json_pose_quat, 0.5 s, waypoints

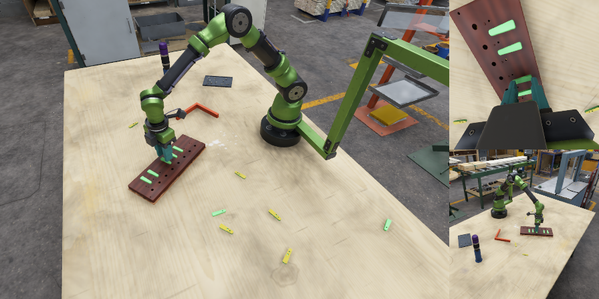R 469 -21 813, 1 0 -100, 46 -89 0, 28. Camera 520 583 1430, -29 -63 -72, -91 41 1
{"arm": {"position": [0.469, -0.021, 0.813], "rotation": [0.002, -0.972, -0.237, -0.003], "gripper": 0.028}}

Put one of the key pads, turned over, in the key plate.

{"arm": {"position": [0.465, -0.048, 0.838], "rotation": [-0.003, -0.996, 0.077, -0.037]}}
